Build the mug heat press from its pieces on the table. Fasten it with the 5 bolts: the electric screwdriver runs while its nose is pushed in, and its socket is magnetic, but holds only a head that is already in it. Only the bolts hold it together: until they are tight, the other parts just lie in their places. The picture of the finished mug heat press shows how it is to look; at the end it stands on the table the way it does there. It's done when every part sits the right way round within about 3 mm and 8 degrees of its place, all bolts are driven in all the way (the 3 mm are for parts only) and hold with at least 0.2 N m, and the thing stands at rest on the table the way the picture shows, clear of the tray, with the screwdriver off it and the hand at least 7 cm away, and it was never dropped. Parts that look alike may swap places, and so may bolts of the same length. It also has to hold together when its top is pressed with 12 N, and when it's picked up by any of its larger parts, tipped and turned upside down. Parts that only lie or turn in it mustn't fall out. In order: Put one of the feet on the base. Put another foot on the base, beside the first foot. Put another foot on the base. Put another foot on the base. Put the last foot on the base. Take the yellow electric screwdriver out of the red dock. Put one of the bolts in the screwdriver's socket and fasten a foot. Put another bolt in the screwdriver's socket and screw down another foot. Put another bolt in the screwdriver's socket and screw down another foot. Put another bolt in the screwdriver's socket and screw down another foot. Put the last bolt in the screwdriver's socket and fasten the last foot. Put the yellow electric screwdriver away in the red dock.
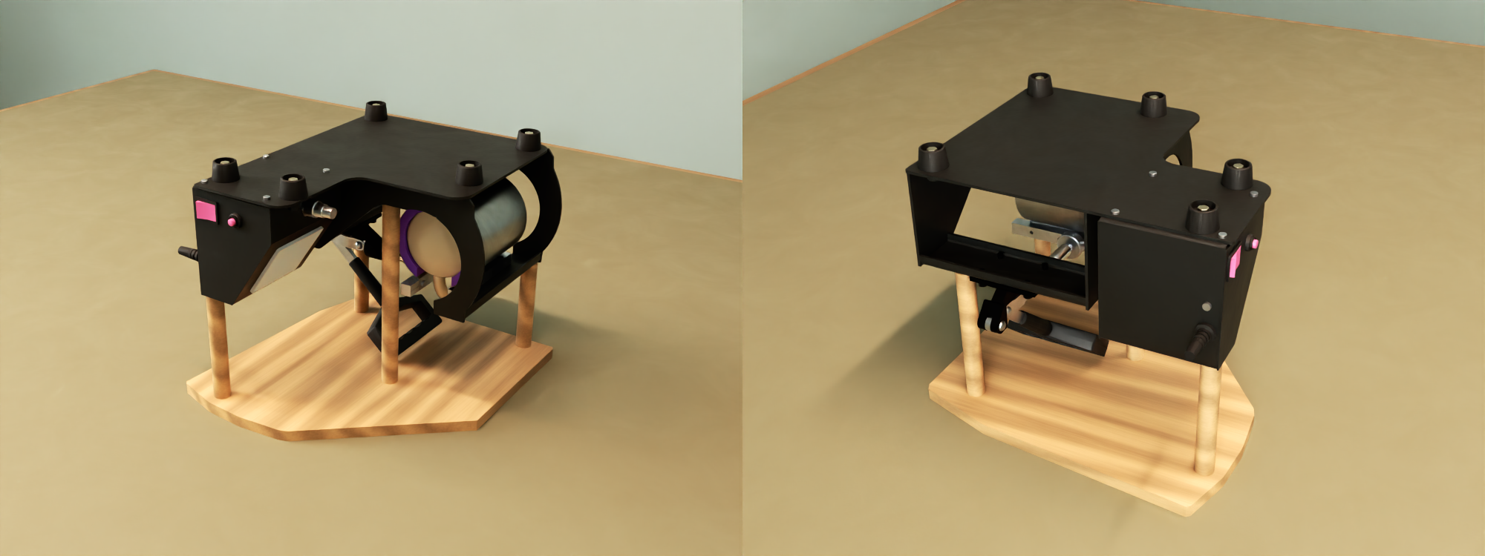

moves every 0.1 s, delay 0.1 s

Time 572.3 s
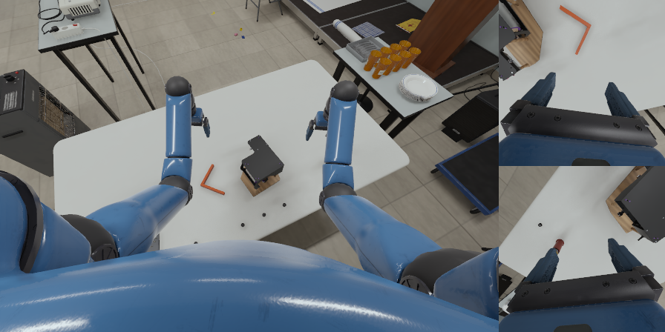C562 R567664369500600500400500508094e558631293 L441667375499600501400499508094e443633299

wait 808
B501497503
B503488511
B506475522
B510463532
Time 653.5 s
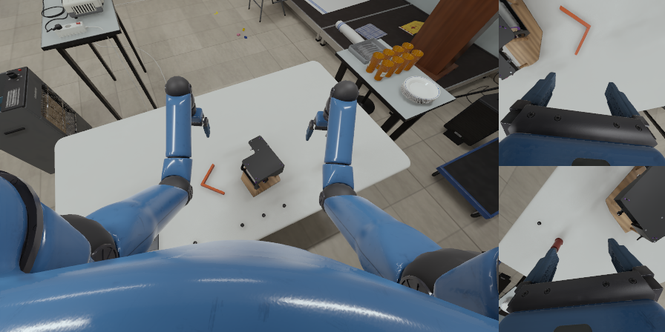C562 R568664369501600500400501508094e561631294 L441667375500600501400500508094e446633299

B513454541
R506502501 L506499501 B516447547
B517442552
B518440554
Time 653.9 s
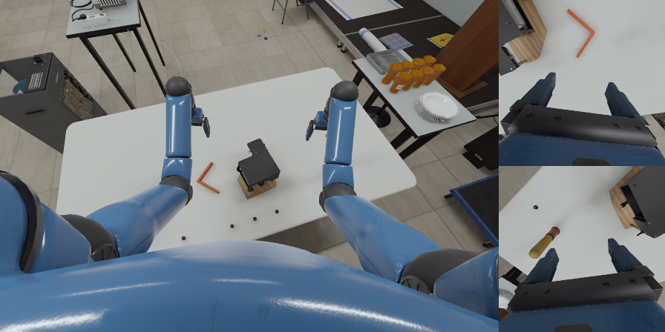C562 R567664369500600500400500508094e558631294 L440666375499600501400499508094e443633299

B518441554
B517444551
B515449547
B513457540
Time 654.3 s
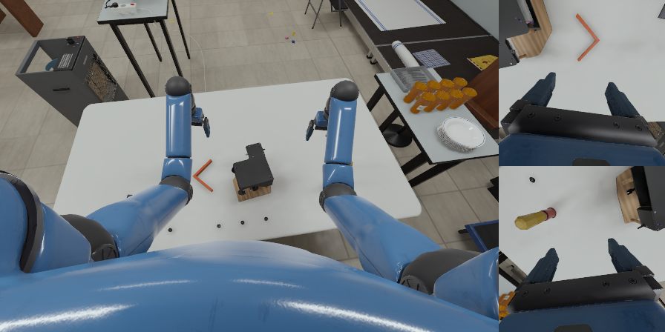C562 R567664369500600500400500508094e558631293 L440666375499600501400499508094e443633299

B510467531
B506478520
B502489509
hold
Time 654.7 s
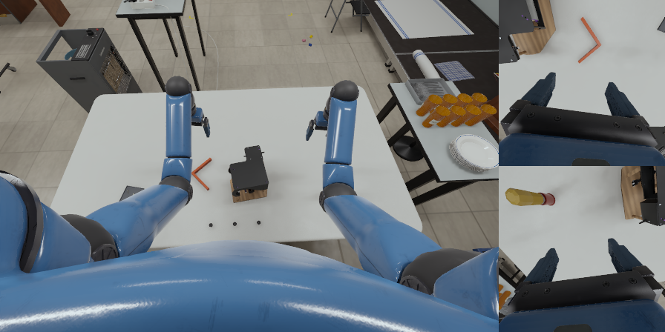C562 R566665368500600499400500508094e557631293 L440667374499600501400499508094e442633298

hold
hold
hold
hold
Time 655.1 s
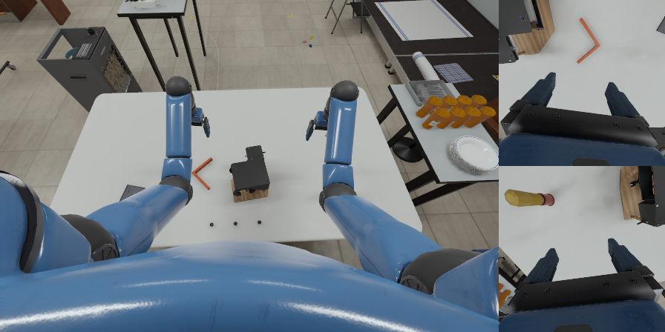C562 R567664369500600500400500508094e559631294 L441667375500600501400499508094e444633299

hold
hold
hold
hold
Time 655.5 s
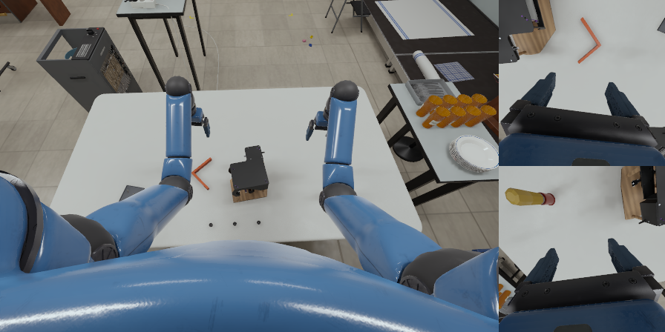C562 R567664369500600500400500508094e558631293 L440667375499600501400499508094e443633299

hold
hold
hold
hold
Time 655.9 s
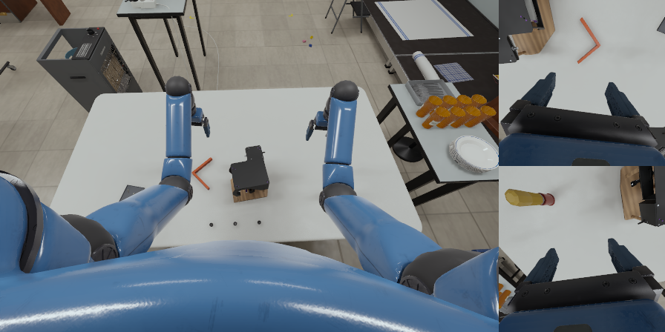C562 R567664369500600500400500508094e558631293 L441667375499600501400499508094e443633299

hold
hold
hold
hold
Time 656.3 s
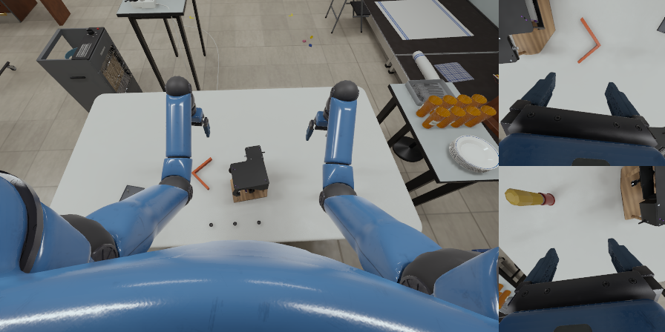C562 R567664369500600500400500508094e558631293 L441667375499600501400499508094e443633299

hold
hold
hold
hold
hold
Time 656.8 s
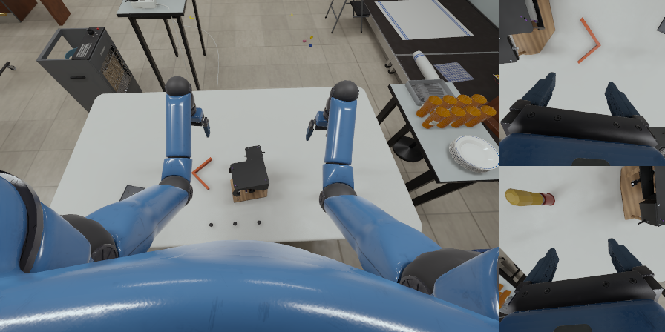C562 R567664369500600500400500508094e558631293 L441667375499600501400499508094e443633299

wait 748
R499501499
R497503496500499500500
R493506491499497500493
R488510485499496500500
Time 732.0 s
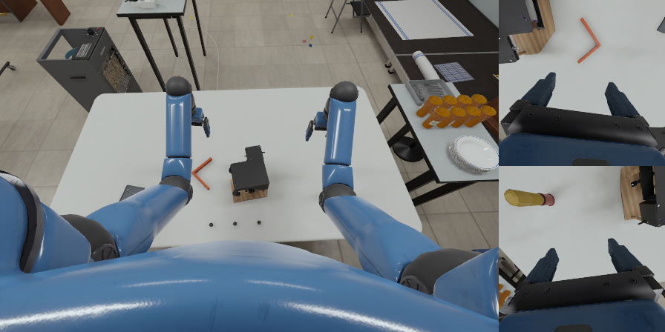C562 R566665368500600500400500507094e557632291 L441667375499600501400499508094e443633299

R483515479499494501485
R479520472499492501500
R475523467498491501491
R473525465498490500500
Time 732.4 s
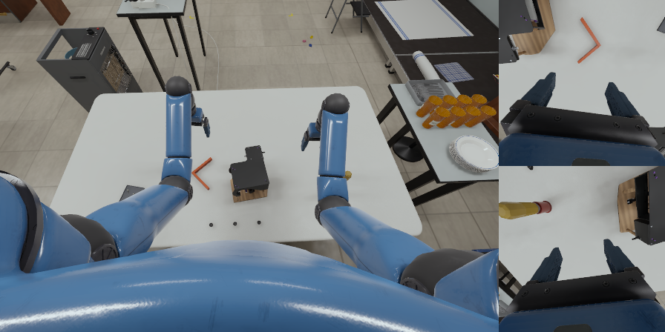C562 R558673357499600498400499497072e554639280 L441667375499600501400499508094e443633299

R472525465498490500492
R473525466498490501500
R473526468498490501492
R472526469498490500500
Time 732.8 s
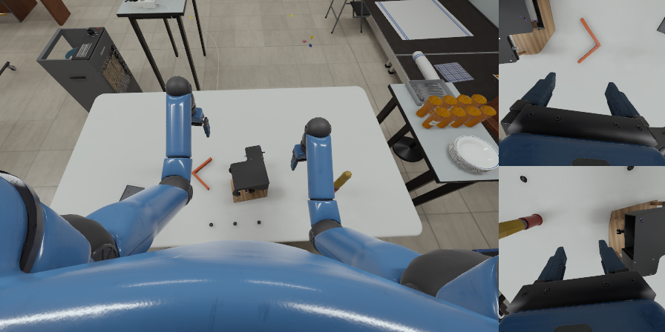C562 R546684342500600495402499481055e551644266 L441667375499600501400499508094e443633299

R472526469499490500492
R472526470499490501500
R473527470500491501496
R473528470500491500500
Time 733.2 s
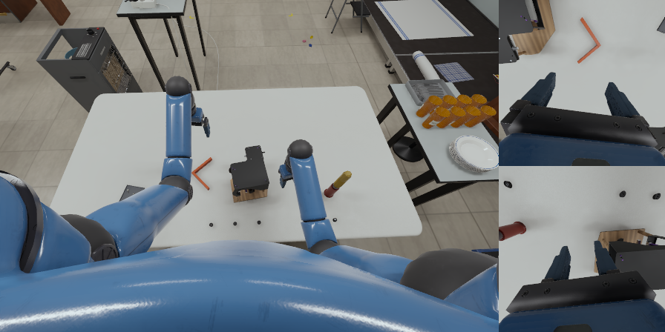C562 R534696329501600493406498466042e550647253 L441667375499600501400499508094e443633299

R473528469501490500500
R472527470501490500500
R472527470502490501500
R472528472502490501500
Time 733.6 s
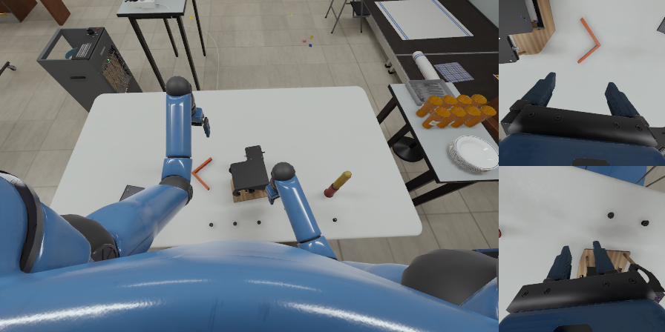C562 R522708315502600495412500453042e551648243 L441667375499600501400499508094e443633299

R474529473502490501503
R477527476503491502500
R481524481502493502500
R485521486501495501500
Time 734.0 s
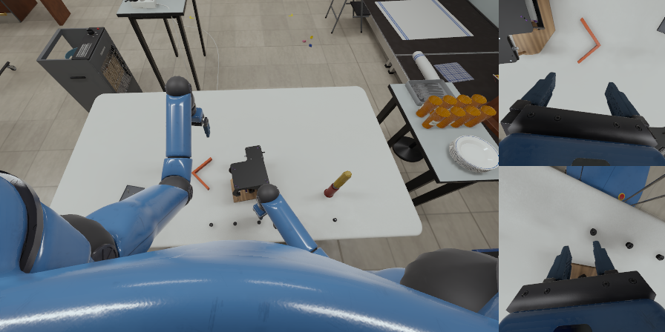C562 R511721304502600499420501441045e554648239 L441667375499600501400499508094e443633299

R490516492501497501495
R495510496
R498506498
R500502500500499501505
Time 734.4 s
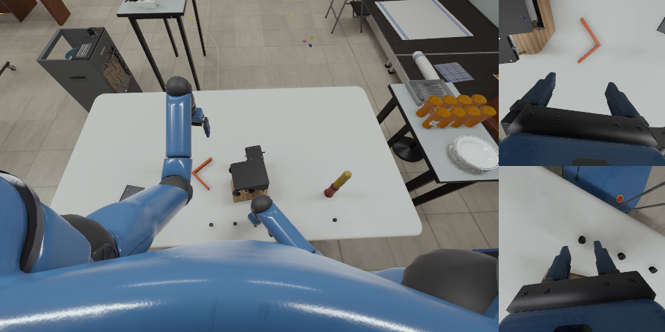C562 R508727300501600500422501438041e554648239 L441667375499600501400499508094e443633299

hold
hold
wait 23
R500501499500500500503
R500504499
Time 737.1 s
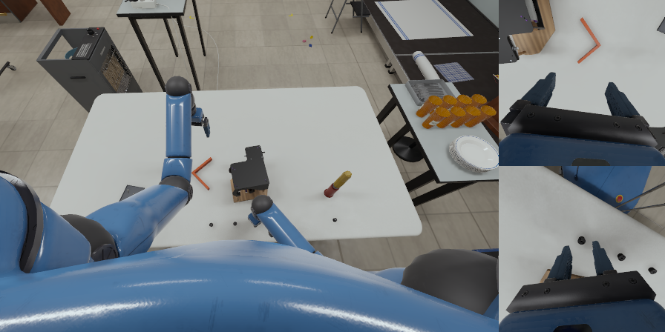C562 R508727300500600500422500437040e554648239 L441667375499600501400499508094e443633299

R500507500500500500494
R499511501
R499514500500500500489
R500515500
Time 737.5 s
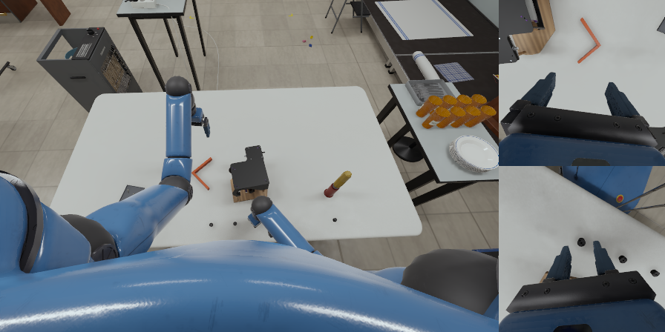C562 R507731301500600500422500437036e553648240 L441667375499600501400499508094e443633299

R500514500
R501511500
R501507500
R501504499
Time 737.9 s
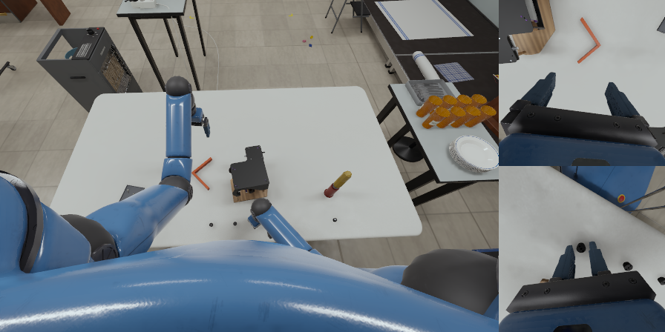C562 R508737300500600500423500437029e552648241 L441667375499600501400499508094e443633299

R500501499500500500503
hold
R500500500500500500471
hold
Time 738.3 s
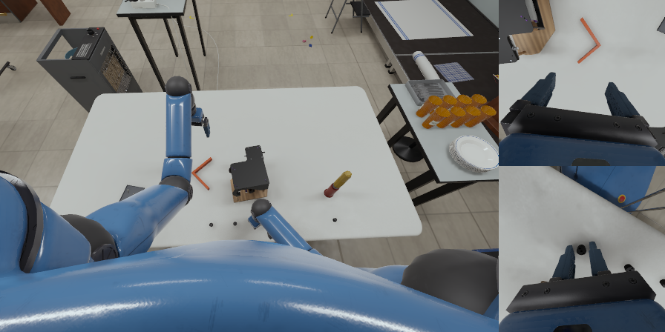C562 R508738300500600500423500437029e552648241 L441667375499600501400499508094e443633299

hold
hold
hold
hold
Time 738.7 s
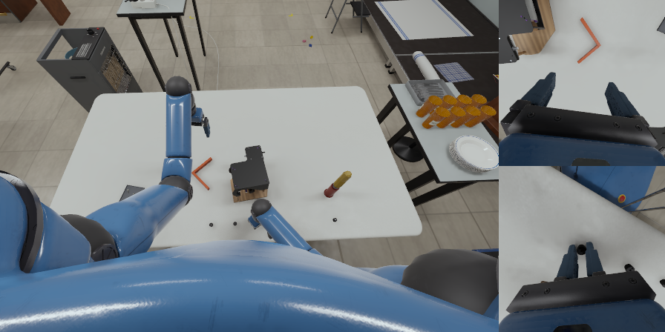C562 R508738300500600500423500437017e552648241 L441667375499600501400499508094e443633299

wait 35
R500499500 L501500500500500500497
R500497500 L504501498500501498500
R500493499500501500500 L508503496499502495488
R499489500499503501500 L515506493498503490500
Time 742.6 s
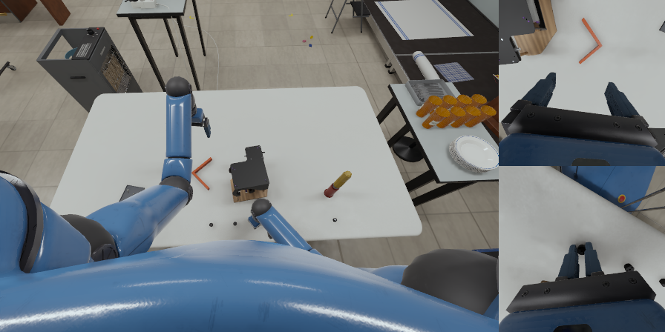C562 R508736300500600500422500437016e552648241 L442667374503600500400503509082e443633298

R498485501497506503500 L523509491497504486486
R497483502495510506500 L530511486495505481500
R497482502493515508500 L536511482493506477485
R496483503490520511500 L539509478493506474500
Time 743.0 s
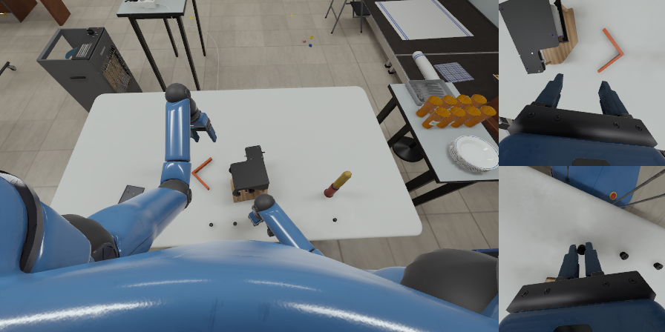C562 R507729301491599493414489450016e553648240 L455672368530595492406530515054e442635296

R496485504488523513500 L540507475492506473486
R495485505487524514500 L540504473491505472500
R495485505486525515500 L540503473491504472493
R495484505485525516500 L539501471490502472500
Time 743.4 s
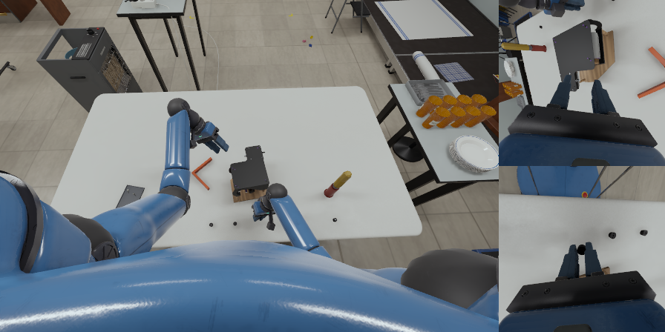C562 R505722303466592482407464489016e552648241 L473675357564574478428567516033e442637291

R495482505485525517500 L538500469489501472497
R496480506486524517500 L536499469490500473500
R497479506486523517500 L533498470490499474500
R497478507485523518500 L527498474491498478500
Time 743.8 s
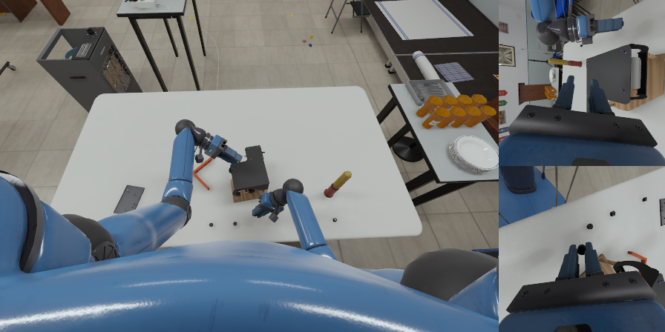C562 R503714306437575481423444531016e552648241 L489674344587539470460592504030e443641284

R497477508485523518500 L520499480492498483500
R498475511484522518500 L514501487494499489500
R499475513483521519500 L509501492496499493500
R500474516482520520500 L504500496
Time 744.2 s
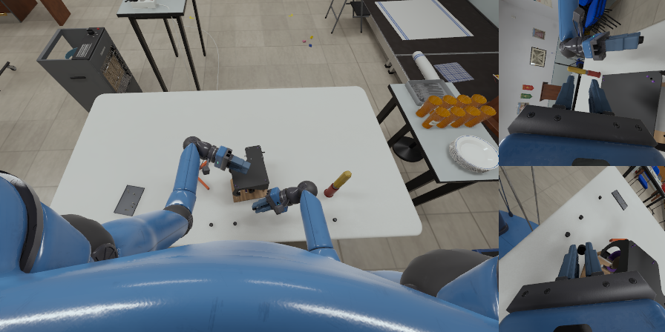C562 R502703310414551490457440567016e552648240 L496675338593519469478597495030e444642280

R500474517482520520500 L501500499500500499500
R501474518481518520500 L500500500
R502475519480516521500
R503475522480515521500
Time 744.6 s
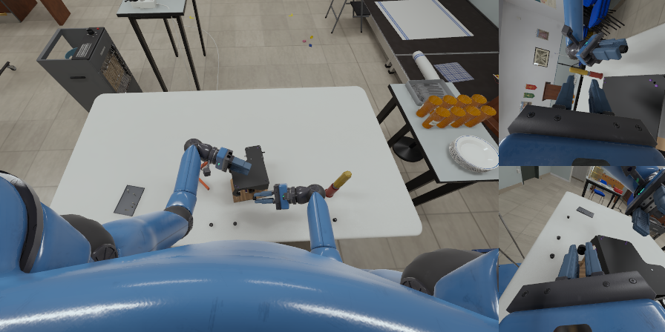C562 R503692318402521505495457590016e552648242 L496675338593518469479598495030e444642280

R504476523479514521500
R504476524479513521500
R505478525480512521500
R504481522483510518500
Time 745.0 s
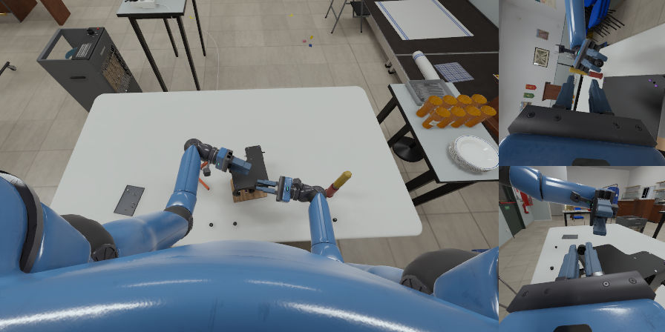C562 R504682329403495522523491597016e553647246 L496675338593518469479598495030e444642279

R503485517487507515500
R502490511491504510500
R502494507494502506500
R501497503497502503500
